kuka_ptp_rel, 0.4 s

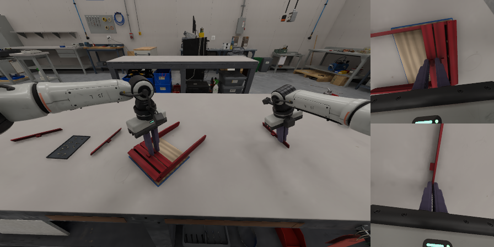R joints 97 33 -112 49 -99 83 7, 631 -458 24, 7 -42 -91, 15 -89 43, 4. L joints 103 30 -101 88 -79 86 -73, 506 143 57, 0 0 -100, -78 63 0, 17. Torso joints 210. Base. Camera 158 3 436, 82 3 -57, 4 -100 0

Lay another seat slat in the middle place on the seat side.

R: PTP_REL {A1 5.13, A2 3.01, A3 0.97, A4 5.77, A5 2.02, A6 2.54, A7 2.59}
R: GRIP(0.0)
L: PTP_REL {A1 1.93, A2 -1.49, A3 3.47, A4 -4.35, A5 5.08, A6 2.10, A7 5.47}
